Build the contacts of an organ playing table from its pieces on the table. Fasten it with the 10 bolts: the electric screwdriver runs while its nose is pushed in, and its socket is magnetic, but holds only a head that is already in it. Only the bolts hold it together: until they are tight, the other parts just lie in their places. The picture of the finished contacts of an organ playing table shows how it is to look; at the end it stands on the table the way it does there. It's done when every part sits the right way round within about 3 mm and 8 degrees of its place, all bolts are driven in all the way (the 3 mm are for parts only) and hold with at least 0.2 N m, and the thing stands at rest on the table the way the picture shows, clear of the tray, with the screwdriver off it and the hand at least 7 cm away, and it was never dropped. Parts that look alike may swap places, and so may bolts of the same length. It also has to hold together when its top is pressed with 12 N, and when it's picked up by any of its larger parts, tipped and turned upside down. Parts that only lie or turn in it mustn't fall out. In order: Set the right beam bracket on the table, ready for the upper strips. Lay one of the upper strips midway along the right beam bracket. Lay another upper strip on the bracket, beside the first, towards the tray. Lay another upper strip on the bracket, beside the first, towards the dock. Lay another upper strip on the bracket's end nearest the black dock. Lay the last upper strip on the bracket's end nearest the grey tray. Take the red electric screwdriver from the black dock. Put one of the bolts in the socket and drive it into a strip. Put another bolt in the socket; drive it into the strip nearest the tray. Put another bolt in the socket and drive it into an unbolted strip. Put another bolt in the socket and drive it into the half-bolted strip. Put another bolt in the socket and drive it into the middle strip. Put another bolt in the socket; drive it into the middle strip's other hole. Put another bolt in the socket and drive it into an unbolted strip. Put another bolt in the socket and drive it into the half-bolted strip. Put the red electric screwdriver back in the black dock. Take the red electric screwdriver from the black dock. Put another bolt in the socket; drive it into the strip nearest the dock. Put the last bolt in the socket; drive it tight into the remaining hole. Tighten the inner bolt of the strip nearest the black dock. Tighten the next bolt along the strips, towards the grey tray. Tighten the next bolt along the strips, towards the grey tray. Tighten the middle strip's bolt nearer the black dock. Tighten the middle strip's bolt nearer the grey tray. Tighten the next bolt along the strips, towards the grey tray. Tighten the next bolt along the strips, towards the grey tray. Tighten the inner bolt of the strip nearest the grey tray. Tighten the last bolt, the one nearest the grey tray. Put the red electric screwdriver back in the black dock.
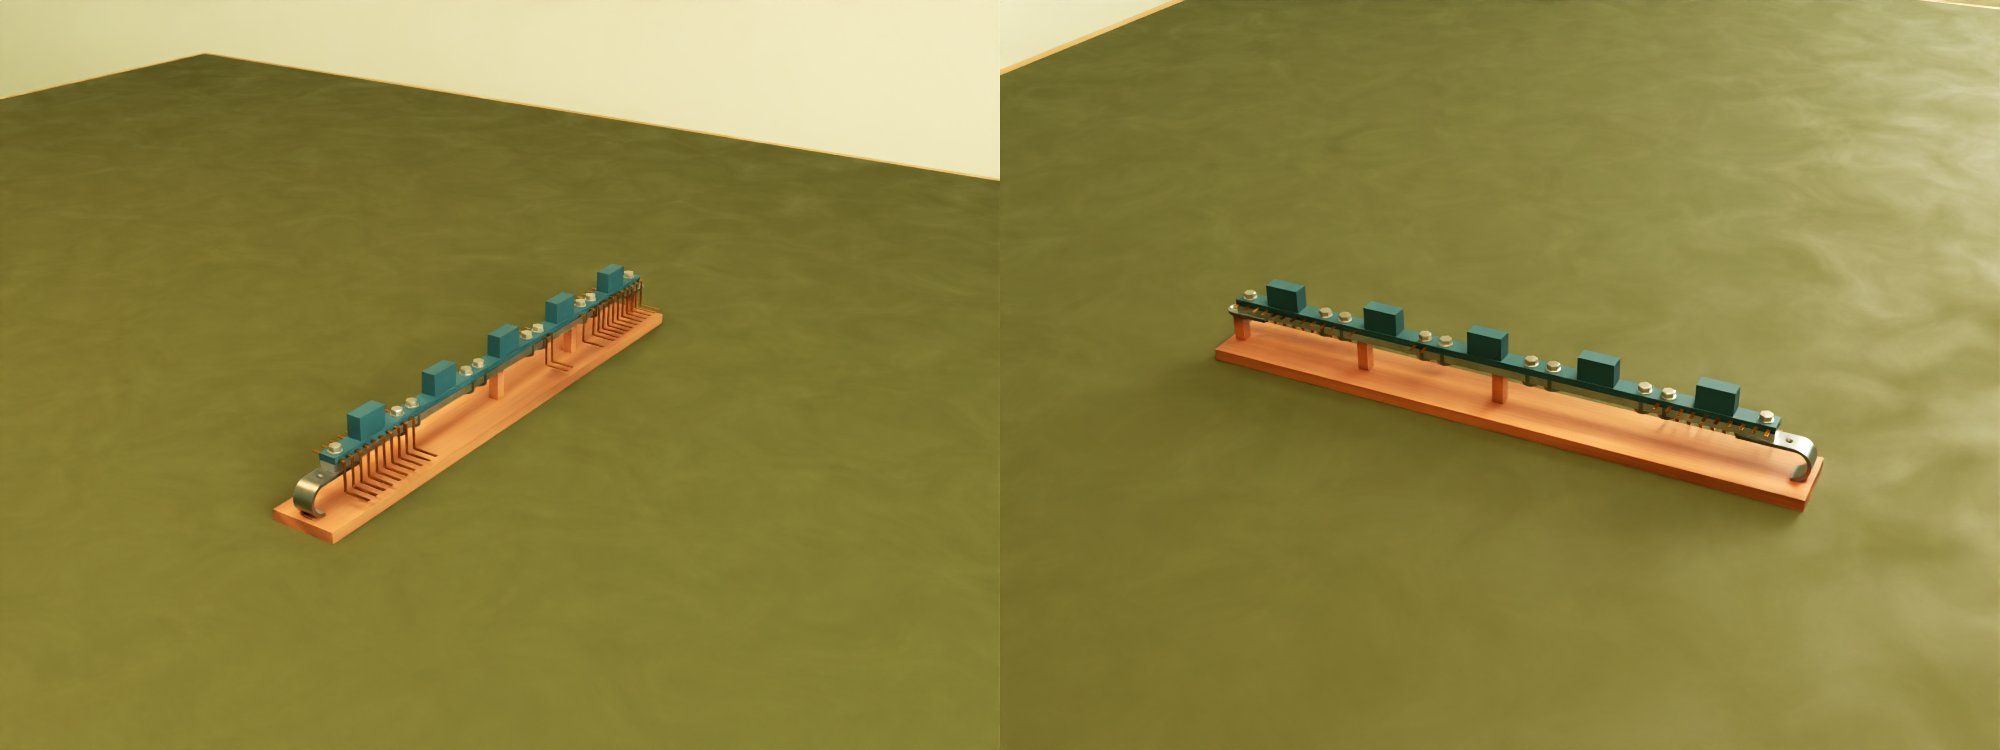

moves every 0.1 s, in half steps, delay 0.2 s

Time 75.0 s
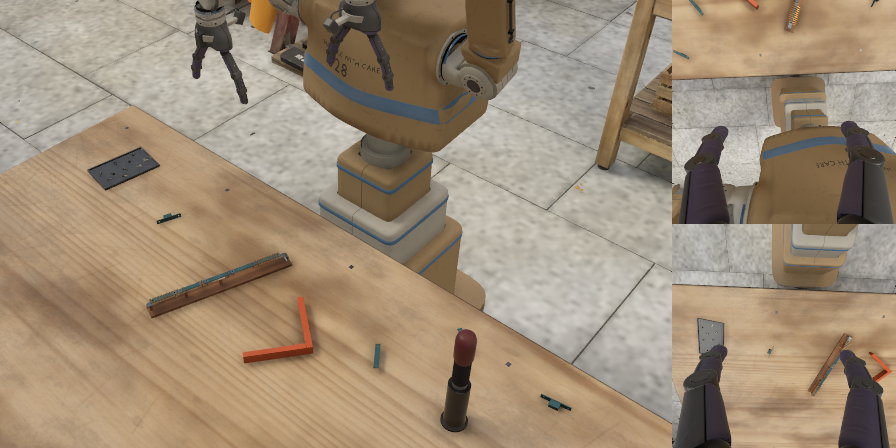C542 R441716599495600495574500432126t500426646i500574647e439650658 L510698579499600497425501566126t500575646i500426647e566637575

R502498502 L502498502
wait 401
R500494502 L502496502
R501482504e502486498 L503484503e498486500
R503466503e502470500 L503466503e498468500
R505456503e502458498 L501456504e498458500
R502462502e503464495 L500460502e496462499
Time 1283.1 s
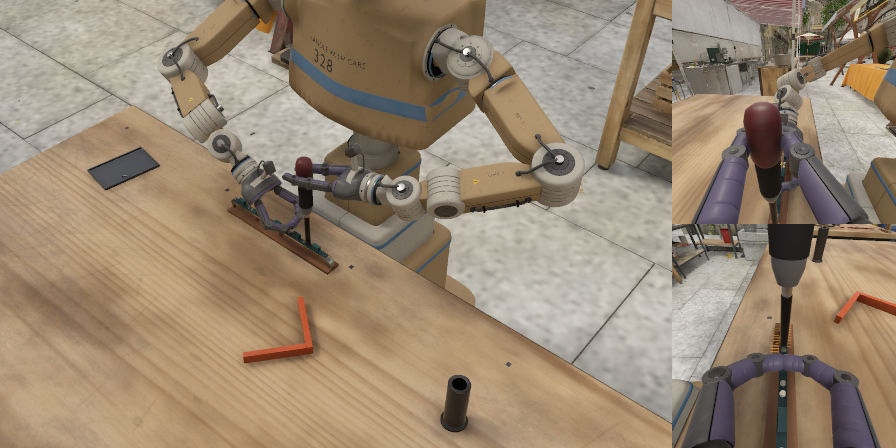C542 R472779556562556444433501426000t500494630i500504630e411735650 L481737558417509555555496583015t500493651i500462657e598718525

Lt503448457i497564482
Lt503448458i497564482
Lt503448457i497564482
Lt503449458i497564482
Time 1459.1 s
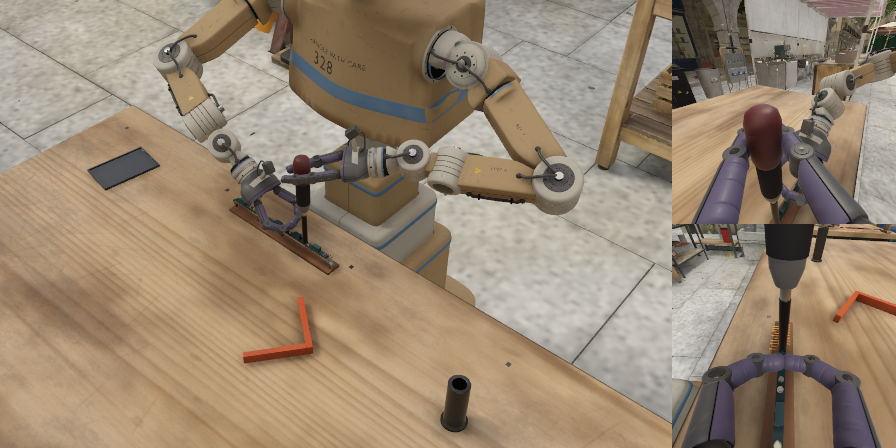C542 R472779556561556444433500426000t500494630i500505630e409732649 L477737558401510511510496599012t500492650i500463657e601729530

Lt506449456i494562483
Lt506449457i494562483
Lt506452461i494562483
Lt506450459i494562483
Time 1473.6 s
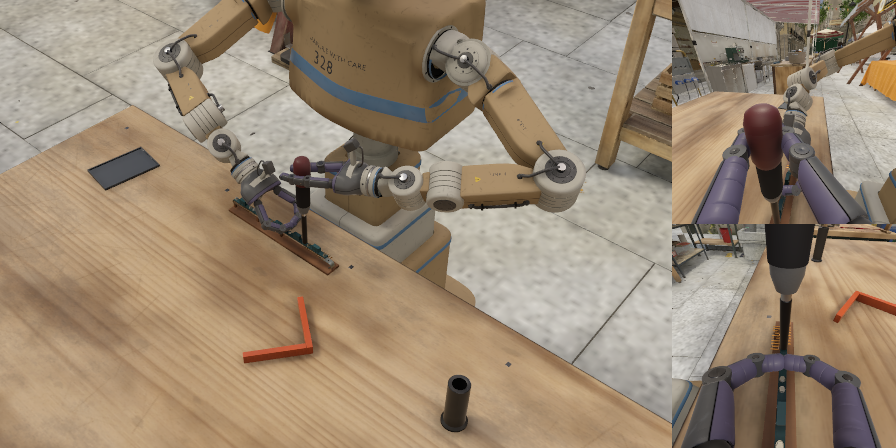C542 R472779556561556444433500426000t500494630i500505630e409732649 L479738560411510545545498589012t500492650i500463657e600724527

Lt506450459i494561483
Lt506451460i494561483
Lt506449456i494561483
Lt506450458i494561484
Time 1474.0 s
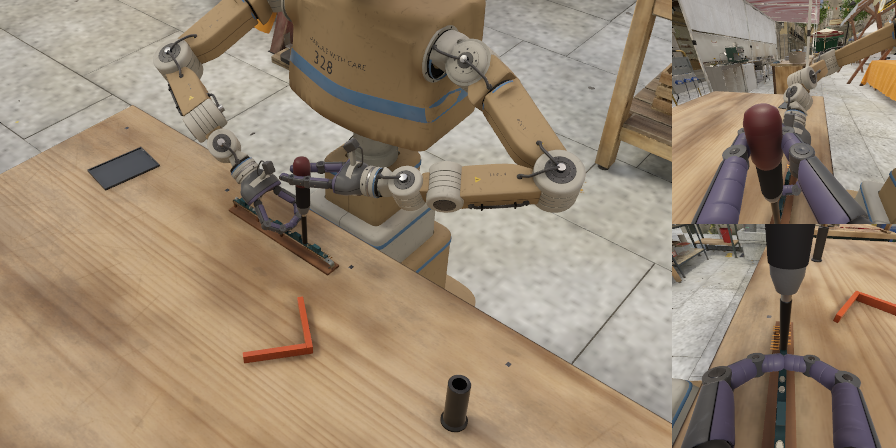C542 R472779556561556444433500426000t500494630i500505630e409732649 L479738559411510545545498589013t500493650i500464657e599724527

Lt506450458i494561484
Lt506452461i494561484
Lt506450458i494562484
Lt506451459i494562483
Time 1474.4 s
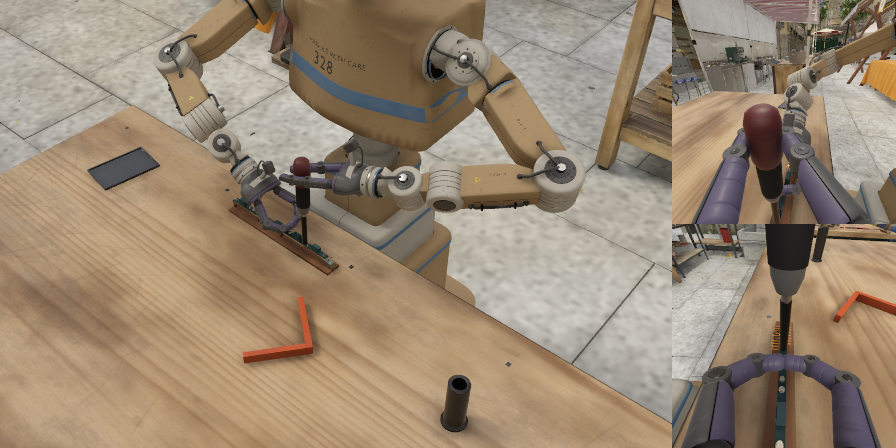C542 R472779556561556444433500426000t500494630i500505630e409732649 L479738559411510545545498589013t500492650i500462657e599724527

L501508504502502498500t506449457i494562483
Lt506450458i494563483
Lt506452461i494562483
Lt506450459i494562483
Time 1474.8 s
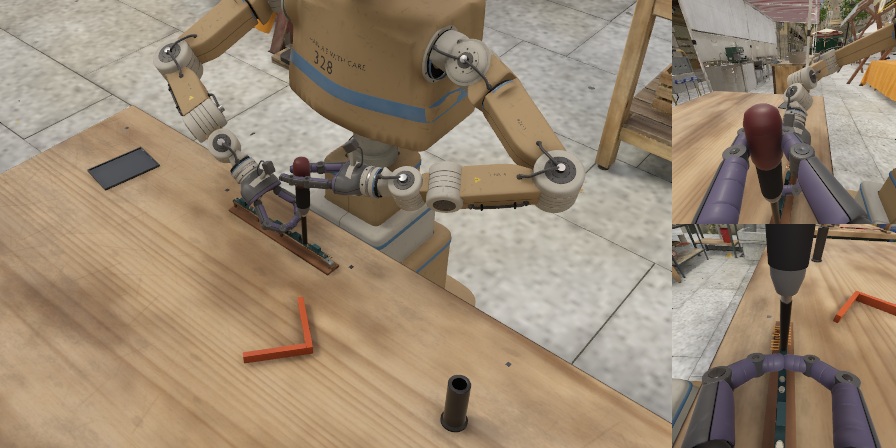C542 R472779556561556444433500426000t500494630i500505630e409732649 L479738560411510545545498589012t500492650i500463657e599724527

Lt506451459i494562483
Lt506449457i494562483
Lt506449457i494562483
Lt506451461i494562483
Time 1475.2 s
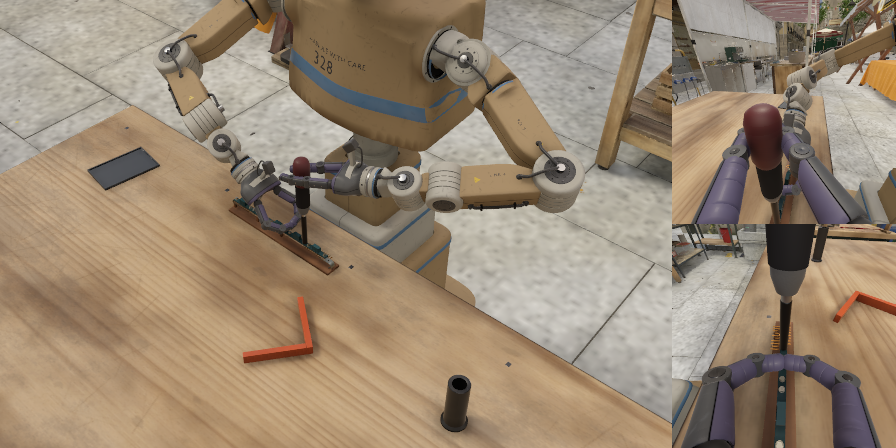C542 R472779556561556444433500426000t500494630i500505630e409732649 L479738560411510545545498589012t500492650i500463657e599724527

Lt506449456i494562483
Lt506449457i494562483
Lt506450458i494562483
Lt506451460i494562483
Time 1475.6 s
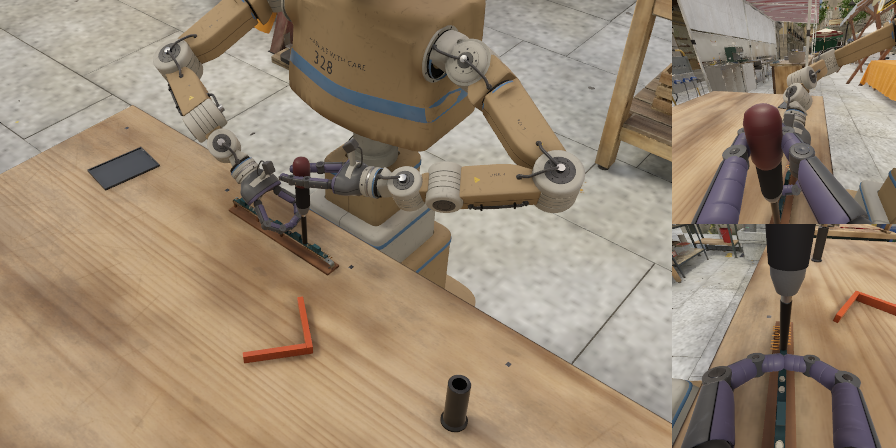C542 R472779556561556444433500426000t500494630i500505630e409732649 L479738560411510545545498589013t500492650i500463657e599724527

Lt506449456i494562483
L506502499504500501500t506450458i494562483
L514494491509500504500t506452461i494562483
L524492480515500511500t506449457i494562483
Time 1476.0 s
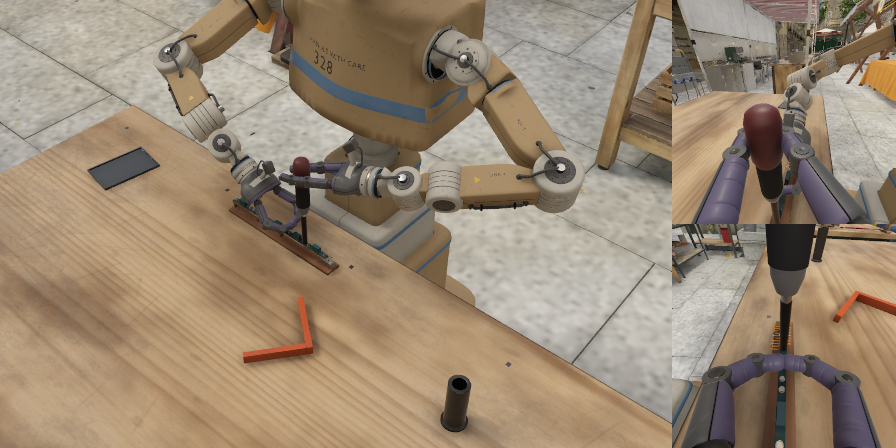C542 R472779556561556444433500426000t500494630i500505630e409732649 L479738560411510545545498589012t500492650i500463657e599724527

L536498470521500520500t506451460i494562483
L543504462526500527500t506452461i494562483
L547510459527500529500t506449457i494562483
L541512463524500528500t506451460i494562483
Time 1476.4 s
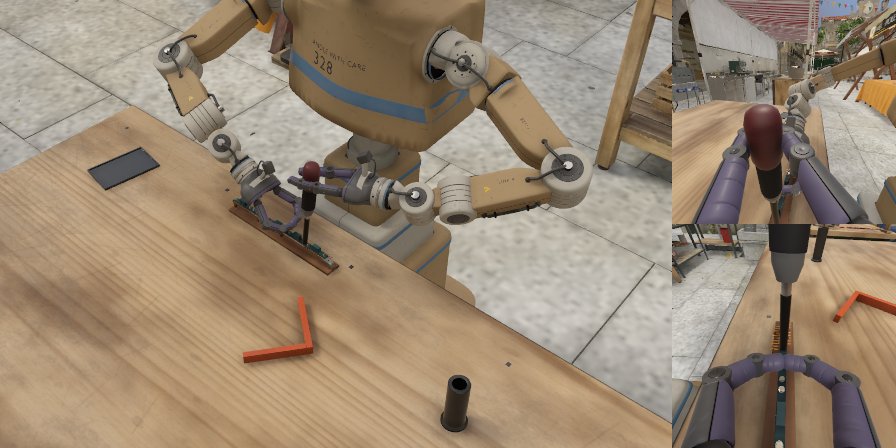C542 R472779556561556444433500426000t500494630i500505630e409732649 L485737554411495545546492589013t500493650i500463657e604724530

L538514467524500526500t506449457i494562483
L528506480516500517500t506450459i494562483
L509490496505500503500t506452461i494562483
L488472513494500491500t506450458i494562483
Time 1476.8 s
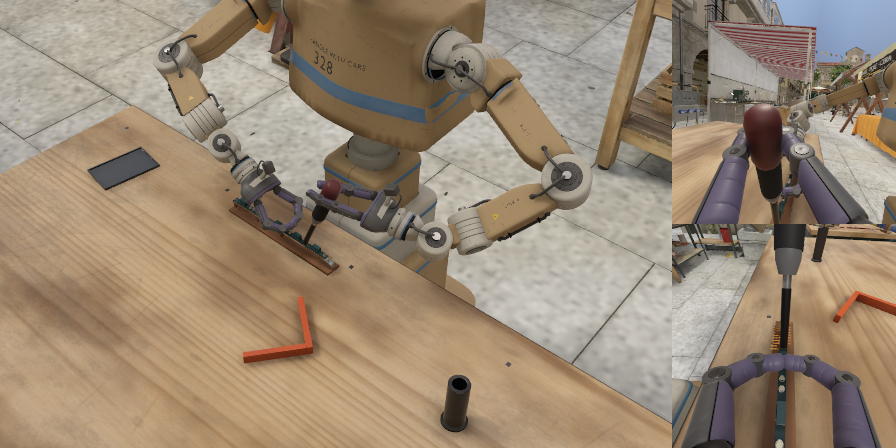C542 R472779556561556444433500426000t500494630i500505630e409731649 L494739545414470542548486587013t500492650i500463657e607729534

L468462531482500481500t506449457i494562483
L456462544474500475500t506451461i494562483
L451466549473500471500t506449456i494562483
L454474551473500471500t506449457i494562483e470476474
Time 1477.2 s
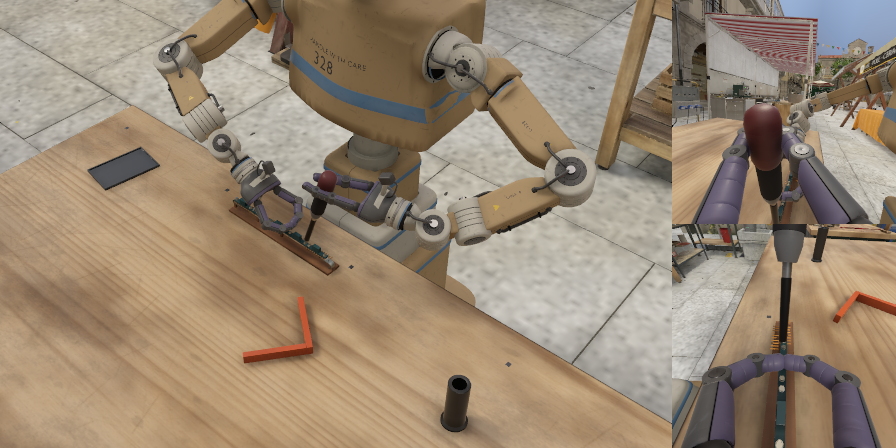C542 R472779556561556444433500426000t500494630i500505630e409731649 L490734549412480544547488588013t500492650i500463657e607726533

L455480548471500471500t506450459i494562483
L467488538477500478500t506449457i494562483
L482492520487500488500t506451461i494562483
Lt506450459i494562483
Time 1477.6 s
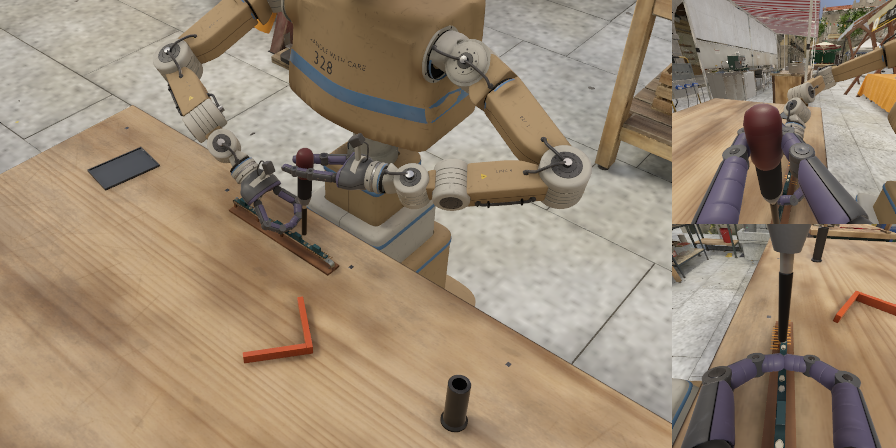C542 R472779556561556444433500426000t500494630i500505630e409732649 L479731559411506545545496589013t500492650i500463657e602722528

Lt506449457i494562483
Lt506449458i494562483
L501496504t506449457i494562483
Lt506451460i494562483
Lt506451461i494562483
Lt506450459i494562483
Lt506451460i494562483
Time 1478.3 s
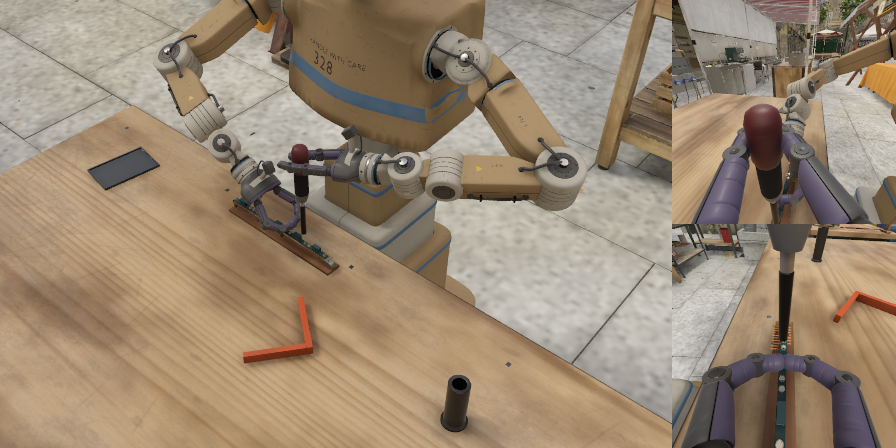C542 R472779556561556444433500426000t500494630i500505630e409732649 L478731560411510545545496589012t500492650i500463657e599721526

Lt506451461i494562483
Lt506451460i494562483
Lt506451461i494562483
Lt506449458i494562483
Lt506449457i494562483
Lt506450459i494562483
Lt506449457i494562483
Lt506450459i494562483
Lt506452461i494562483
Lt506450459i494562483
Lt506451460i494562483
Lt506449457i494562483
Lt506450459i494562483
Lt506450459i494562483
Lt506451461i494562483
Lt506449457i494562483
Lt506450458i494562483
Lt506448456i494562483
Lt506450458i494562483
Lt506452461i494561483
Lt506450459i494561483
Lt506451459i494561483
Lt506449457i494561484
Lt506449457i494561484
Lt506451460i494561484
Lt506449456i494562484
Lt506450459i494562483
Lt506449456i494563483
Lt506450459i494563483
Lt506451460i494562483
Lt506449456i494562483
Lt506450458i494562483
Lt506450459i494562483
Lt506452461i494562483
Lt506450458i494562483
Lt506451460i494562483
Lt506449457i494562483
Lt506450458i494562483
Lt506451461i494562483
Lt506449457i494562483
Lt506452461i494562483
Lt506450460i494562483
Lt506452461i494562483
Lt506449457i494562483
Lt506450458i494562483
Lt506450459i494562483
Lt506449456i494562483
Lt506450459i494562483
Lt506451460i494562483
Lt506450459i494562483
Lt506449457i494562483
Lt506450459i494562483
Lt506449458i494562483
Lt506451460i494562483
Lt506451460i494562483
Lt506451461i494562483
Lt506452461i494562483
Lt506450459i494562483
Lt506449456i494562483
Lt506451460i494562483
Lt506452461i494562483
Lt506450458i494562483
Lt506451461i494562483
Lt506449456i494562483
Lt506449457i494562483
Lt506450459i494562483
Lt506450459i494562483
Lt506449456i494562483
Lt506449458i494562483
Lt506449457i494562483
Lt506452461i494562483
Lt506451460i494562483
Lt506452461i494562483
Lt506450458i494562483
Lt506452461i494562483
Lt506449456i494562483
R495498507 L499496504498502498500t506449457i494562483
R489498515 L499496504498504498500t506452461i494562483
R478496523 L497496507497510497500t506450459i494562483
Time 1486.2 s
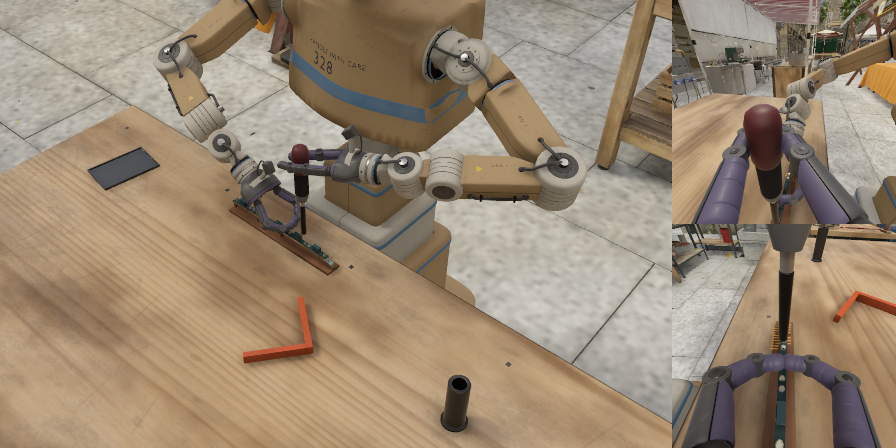C542 R472779556561556444433500426000t500494630i500505630e409732649 L478731560411510545545497589012t500492650i500463657e599721526

R470498531 L494496509495518495500t506451460i494563483
R465498536e477490536 L490496512494528493500t506449457i494563483
R464498534 L488496513494532493500t506450459i494563483
R475496526500502500500 L489494515495536495500t506449457i494563482
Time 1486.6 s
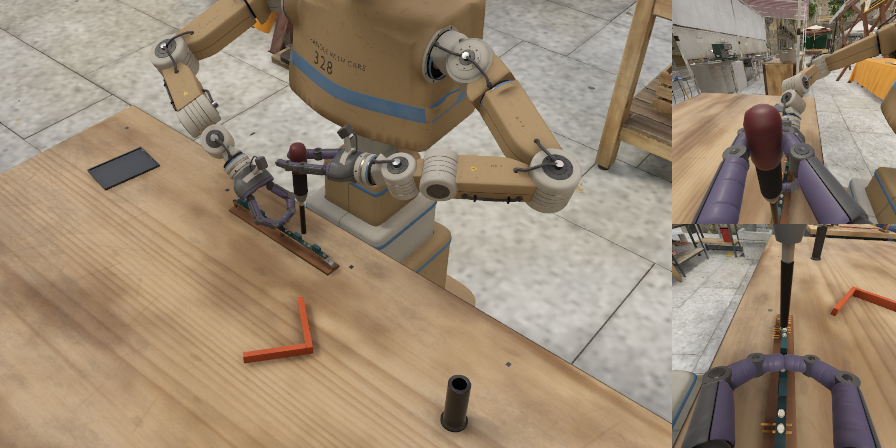C542 R467779561561556444432500426000t500494630i500505630e406731654 L478731562417514553554497584013t500492650i500463657e596721525

R487496517 L489494515497536497500t506451460i494563482
L487496515500536498500t506451460i494563482
R499498504 L487496515502536502500t506448456i494562482
L489496515505536503500t506449458i494562482
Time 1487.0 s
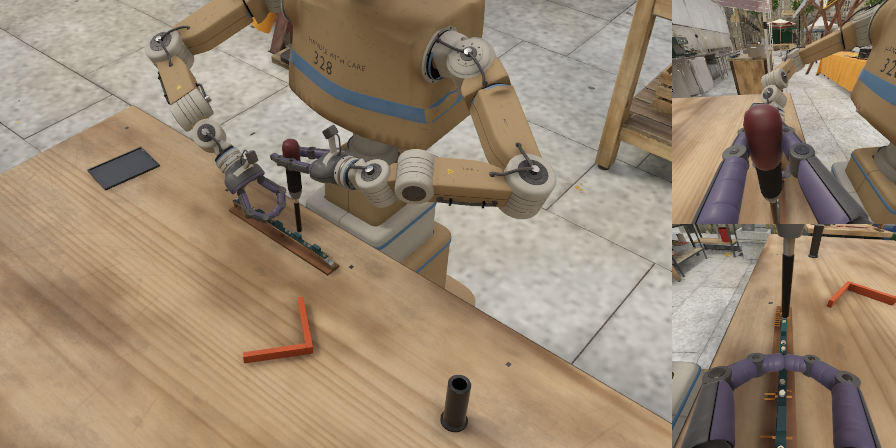C542 R462779566560556443432500427000t500494630i500505630e403730660 L476731565433517572573497568012t500492650i500464657e583721521

L490496512505532505500t506451461i494561483
L492496510505522505500t506450460i494561483
L496496509503512503500t506451461i494561483
L499496506500506502500t506451460i494561483
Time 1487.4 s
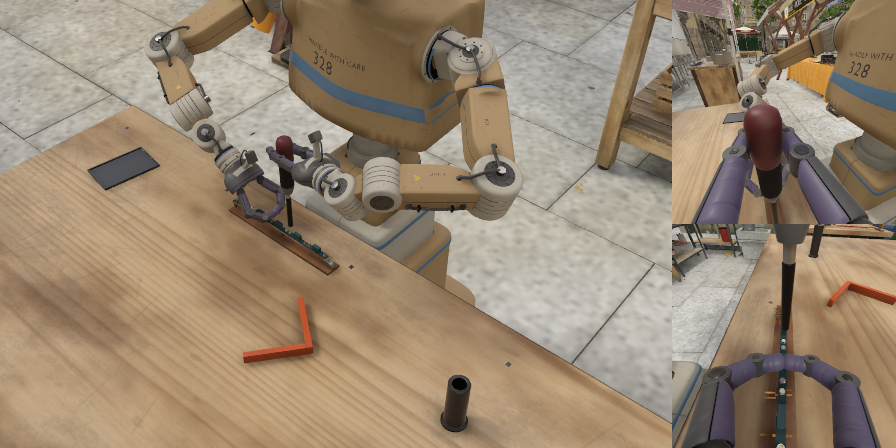C542 R462779566561556443432500427000t500494630i500505630e403730660 L474731568452512587587497549012t500493651i500464657e569720519

Lt506451461i494561483
Lt506451460i494561483
Lt506450458i494561484
Lt506451460i494560484
Lt506449456i494561484
Lt506450459i494562484
Lt506452461i494562483
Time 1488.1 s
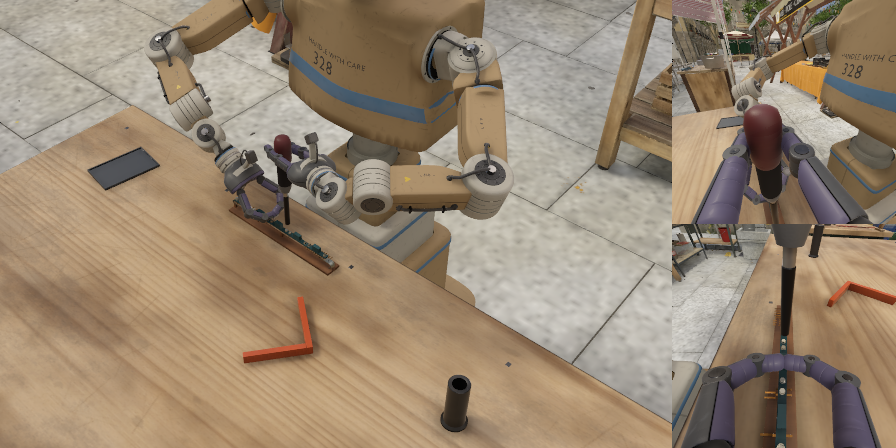C542 R462779566561556443432500427000t500494630i500505630e403730660 L474731568455511589589497545013t500492650i500463657e564719519

Lt506449457i494562483
Lt506450459i494562483
Lt506450459i494562483
Lt506451460i494561483
Lt506451461i494561483
Lt506451461i494561483
Lt506449456i494561483
Lt506449458i494561484
Lt506449457i494561484
Lt506451460i494561484
Lt506451461i494562484
Lt506450459i494562483
Lt506450459i494562483
Lt506451460i494563483
Lt506451460i494562483
Lt506451461i494561483
Lt506450458i494561483
Lt506449457i494561483
Lt506451461i494561483
Lt506452461i494561484
Lt506449457i494561484
Lt506450458i494561484
Lt506451460i494562484
Lt506449457i494562483
Lt506451460i494563483
Lt506452461i494563483
Lt506451461i494562483
Lt506452462i494562483
Lt506449457i494562483
Lt506450458i494562483
Lt506449456i494562483
Lt506450459i494562483
Lt506452461i494562483
Lt506452462i494562483
Lt506450459i494562483
Lt506450459i494562483
L500500502t506451461i494562483
L502506502t506450459i494562483
L504510501500498500500t506451461i494562483
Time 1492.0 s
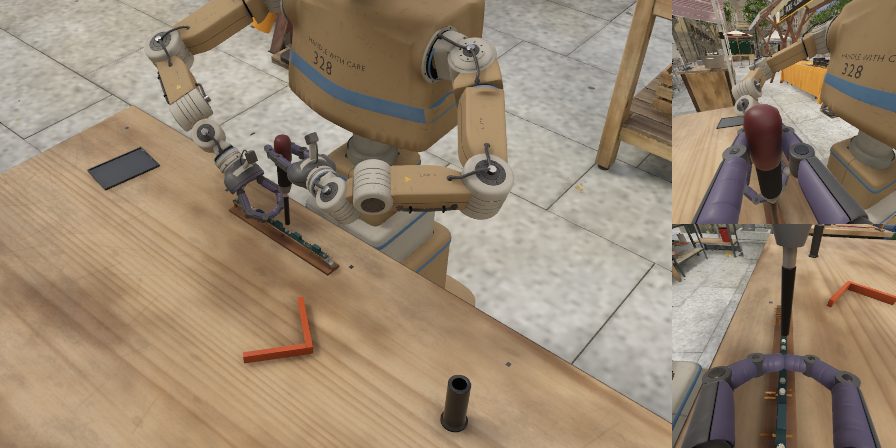C542 R462779566561556443432500427000t500494630i500505630e402730660 L474731568455511589589497545013t500493650i500463657e565719519

L506514501500496500500t506451460i494562483
L504514501t506451460i494562483
L504512501t506451460i494562483
L502506502t506452462i494563483
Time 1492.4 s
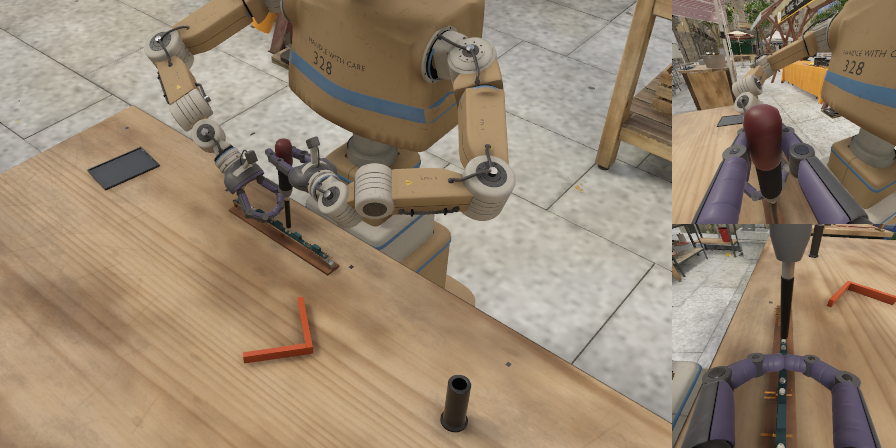C542 R462779566561556443432500427000t500494630i500505630e402730660 L474733568454511588589497546013t500493650i500463657e566720519

L500502502t506450458i494563483
Lt506451460i494563483
Lt506452461i494563482
Lt506452461i494563482
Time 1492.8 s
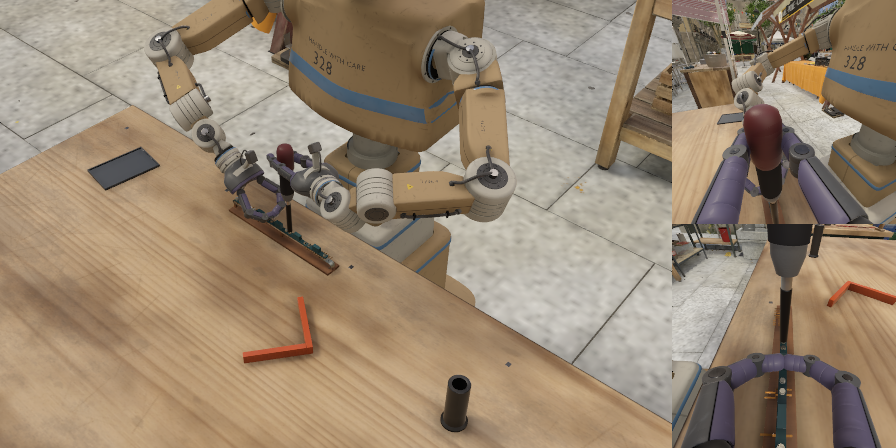C542 R462779566561556443432500427000t500494630i500505630e402730660 L475736568454510588588497547013t500493650i500463657e566721519

Lt506450458i494563482
Lt506452461i494562482
Lt506449457i494562483
Lt506451460i494561483
Lt506452461i494561483
Lt506450458i494562483
Lt506451459i494562483
Lt506449458i494562483
Lt506451459i494562483
Lt506452462i494562483
Lt506448457i494562483
Lt506449458i494562483
Lt506449458i494562483
Lt506449457i494562483
Lt506450459i494562483
Lt506449458i494562483
L503498503t506452461i494562483
L504502501t506449457i494561483
L504504499500498500500t506449456i494561483
L500502502t506450458i494561483
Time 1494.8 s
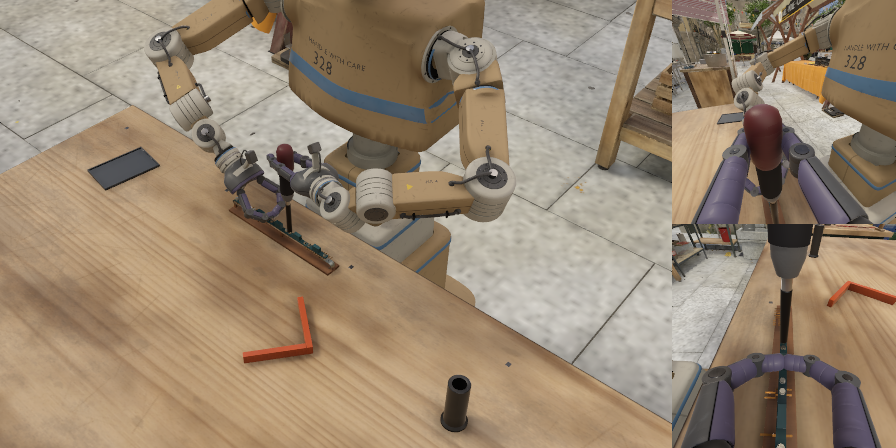C542 R462779566561556443432500427000t500494630i500505630e403730660 L475736568454511588588497547013t500493650i500463657e566721519

L499502504t506451460i494561483
Lt506450458i494561483
Lt506452461i494561484
Lt506449457i494561484
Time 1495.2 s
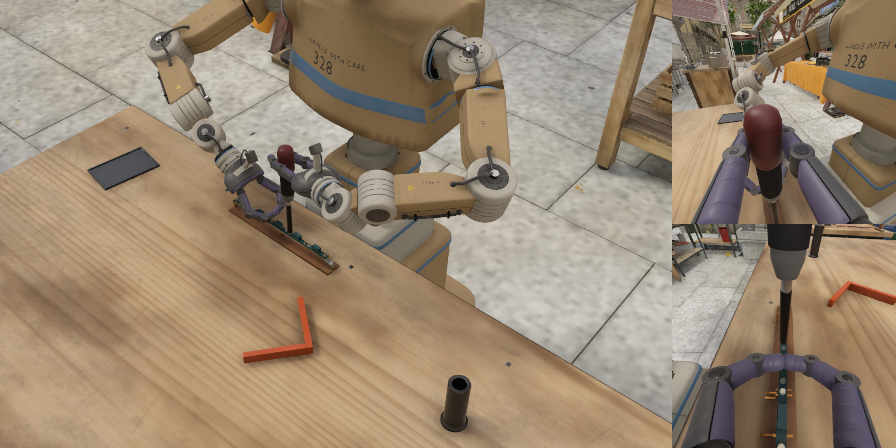C542 R462779566561556443432500427000t500494630i500505630e403730660 L475736568453510588588497547012t500492650i500464657e566722519

Lt506450458i494561484
Lt506452461i494562484
Lt506450457i494562483
Lt506452461i494563483
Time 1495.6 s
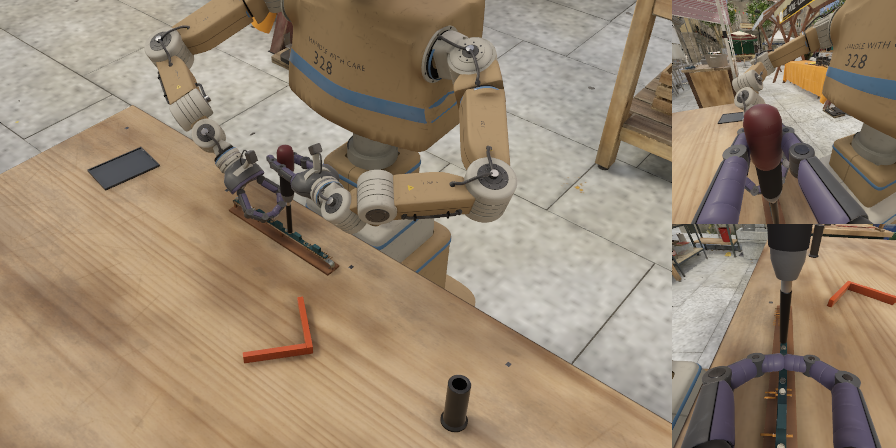C542 R462779566561556443432500427000t500494630i500505630e403730660 L475736568453510588588497547013t500492650i500462657e566721519

Lt506450458i494563483
Lt506450459i494562483
Lt506449458i494562483
Lt506449458i494562483
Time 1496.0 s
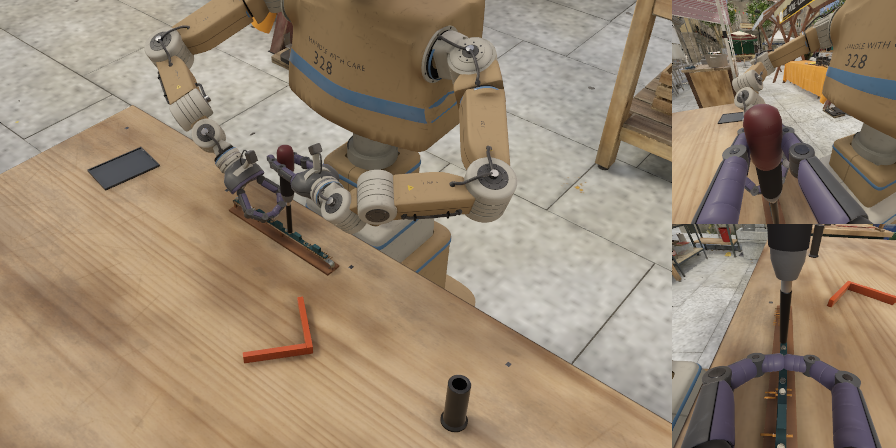C542 R462779566561556443432500427000t500494630i500505630e403730660 L475736568453510588588497547012t500492650i500463657e566721519

Lt506449457i494562483
Lt506449458i494562483
Lt506449457i494562483
Lt506451460i494562483
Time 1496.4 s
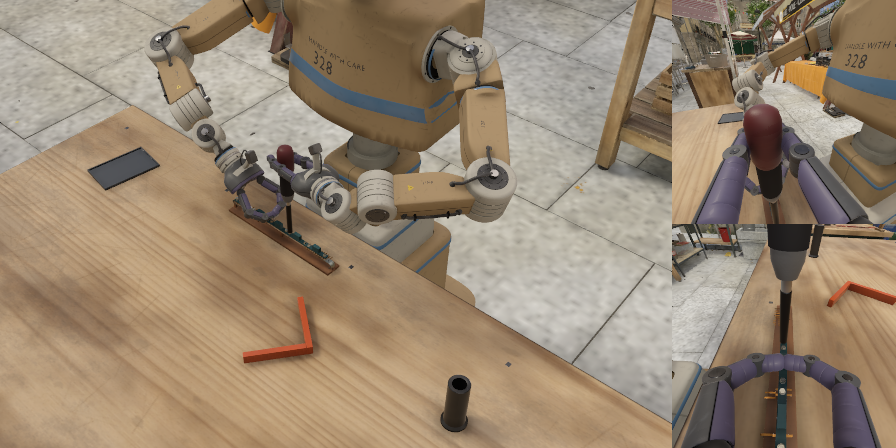C542 R462779566561556443432500427000t500494630i500505630e403730660 L475736568453510588588497547013t500493650i500463657e566721519

Lt506452461i494562483
Lt506450458i494562483
Lt506451460i494562483
Lt506449457i494562483
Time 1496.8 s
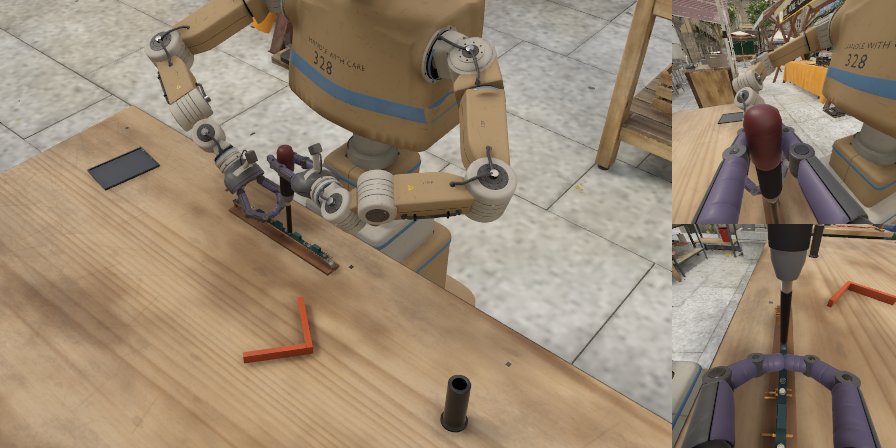C542 R462779566561556443432500427000t500494630i500505630e403730660 L475736568453510588588497547013t500492650i500463657e566721519

Lt506451460i494562483
Lt506452461i494562483
Lt506450458i494562483
L501500504500490498500t506450458i494562483
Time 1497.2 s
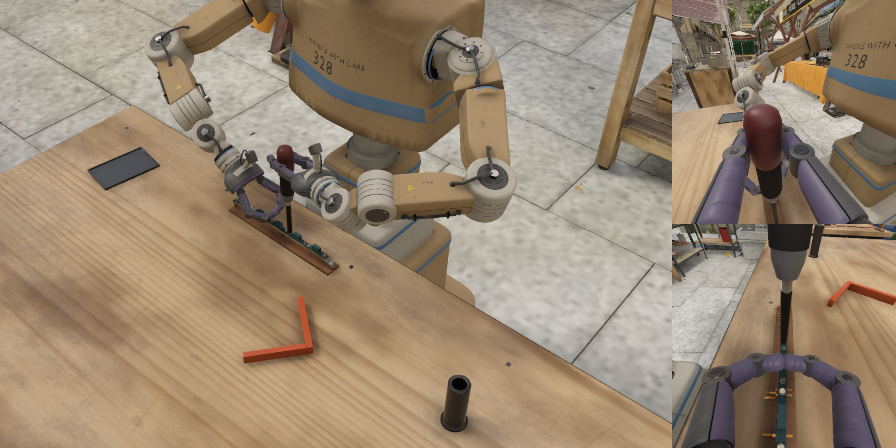C542 R462779566561556443432500427000t500494630i500505630e403730660 L475736568453510588588497547013t500492650i500463657e566721519

L499500504500480498500t506452461i494562483
L500500502500492500500t506450458i494562483
L502500500500512500500t506451460i494562483
L502502500500526500500t506452462i494562483
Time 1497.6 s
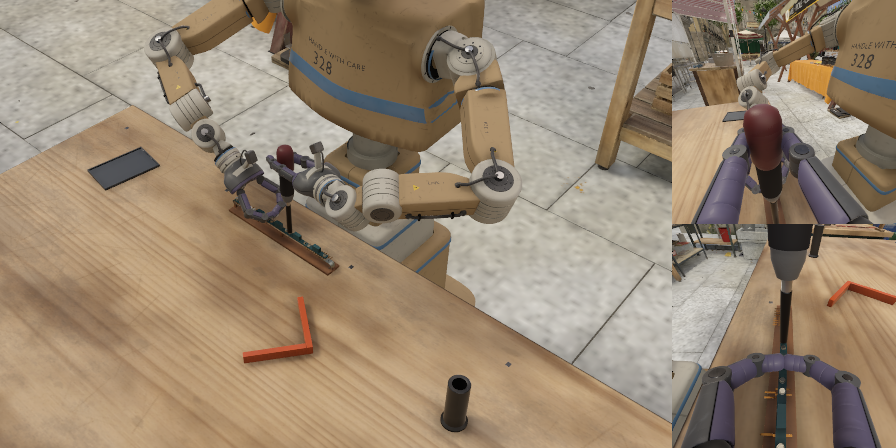C542 R462779566561556443432500427000t500494630i500505630e403730660 L474736568448511585585497553012t500492650i500463657e570723520

L502500500500528498500t506450458i494562483
L502500502500510498500t506451460i494562483
L501500504500488500500t506451460i494562483
L503500505500484500500t506452461i494562483
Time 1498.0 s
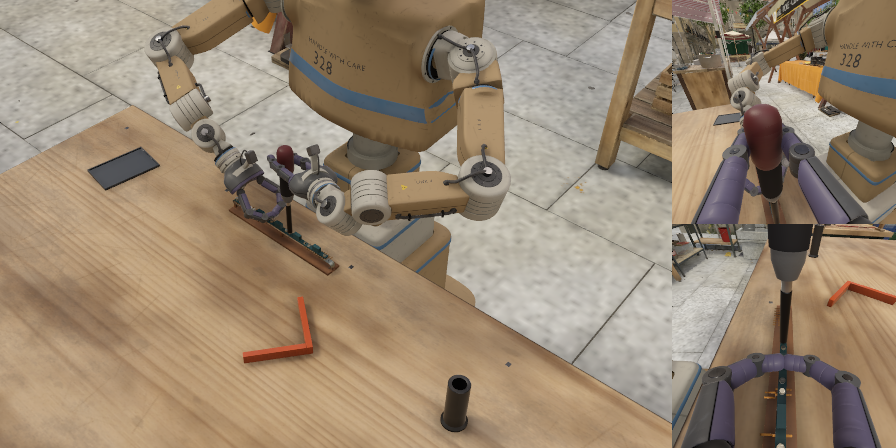C542 R462779566561556443432500427000t500494630i500505630e403730660 L475736567459511591591497541013t500493650i500463657e562719519

Lt506450458i494562483
Lt506451460i494562483
Lt506449456i494562483
Lt506449457i494562483
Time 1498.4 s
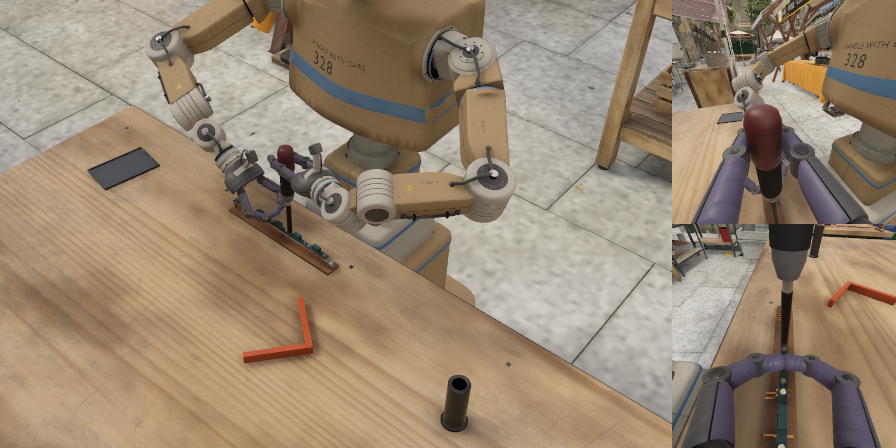C542 R462779566560556443432500427000t500494630i500505630e403730660 L475736568454511588588497547012t500492650i500463657e566722519

Lt506451461i494562483
Lt506450458i494562483
Lt506451460i494562483
L500496502t506451460i494562483
L500492502t506452461i494562483
L501490504t506449457i494562483
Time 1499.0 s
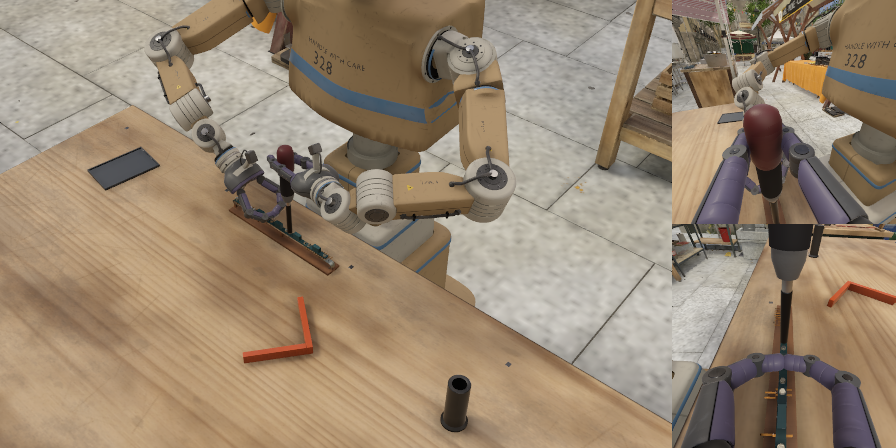C542 R462779566561556443432500427000t500494630i500505630e403730660 L475736568454511588588497547013t500492650i500463657e566722519

Lt506451460i494562483
Lt506452461i494562483
Lt506450458i494562483
Lt506449457i494562483
